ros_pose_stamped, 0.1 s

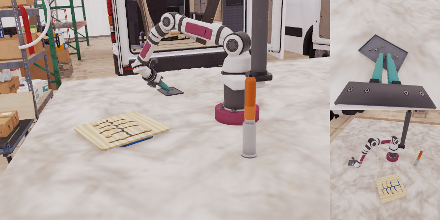R 203 -472 27, -59 -53 -61, -67 74 -1, 10. Camera 439 1155 443, -13 -94 -31, -99 15 -6
pose: {position: {x: 0.2033, y: -0.4718, z: 0.0268}, orientation: {x: 0.319, y: -0.839, z: 0.161, w: 0.410}}
gripper: {position: 0.0100}

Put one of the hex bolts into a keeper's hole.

pose: {position: {x: 0.2028, y: -0.4710, z: 0.0249}, orientation: {x: 0.319, y: -0.840, z: 0.160, w: 0.409}}
